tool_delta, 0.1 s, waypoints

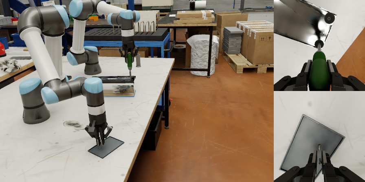R -198 661 1025, 0 100 0, -99 1 17, 9. L -67 444 1609, 1 100 -1, 96 -1 28, 30. Camera 703, -2 38 92, 100 4 0

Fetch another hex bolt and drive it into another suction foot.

R500499506500500505501 L500500504501500500470
